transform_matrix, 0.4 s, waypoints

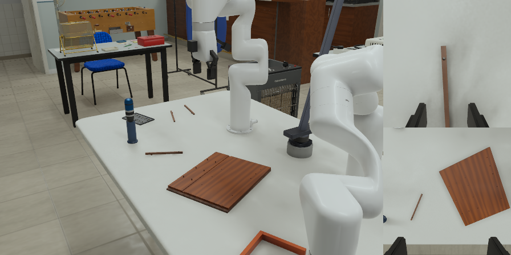R 370 -127 362, 0 0 -100, 0 100 0, 89. L 572 646 58, 0 0 -100, 95 31 0, 50. Camera 1018 978 688, -44 -81 -39, -88 48 -3
right matrix: -1.000 0.000 0.000 0.370 0.000 1.000 0.000 -0.127 0.000 0.000 -1.000 0.362; gripper: 0.089
left matrix: -0.310 0.951 -0.004 0.572 0.951 0.310 0.001 0.646 0.002 -0.004 -1.000 0.058; gripper: 0.050

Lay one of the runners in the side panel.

left matrix: -0.327 0.945 -0.006 0.569 0.945 0.327 -0.001 0.655 0.002 -0.006 -1.000 0.050; gripper: 0.026
